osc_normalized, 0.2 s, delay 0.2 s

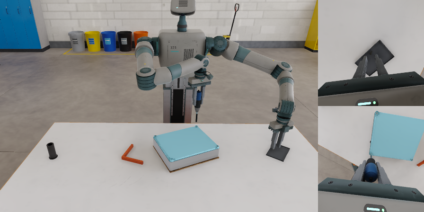R 347 89 248, -1 -1 -100, 38 -93 0, 37. L 501 543 36, 0 -1 -100, -28 96 -1, 30. Base. Camera 1648 -142 896, -89 0 -46, 0 100 -1

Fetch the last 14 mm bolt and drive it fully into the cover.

[0.000, 0.000, 0.000, 0.000, 0.000, 0.000, 0.99, -0.002, -0.002, -0.028, 0.009, -0.009, 0.000, 0.63, 0.000, 0.000, 0.000]
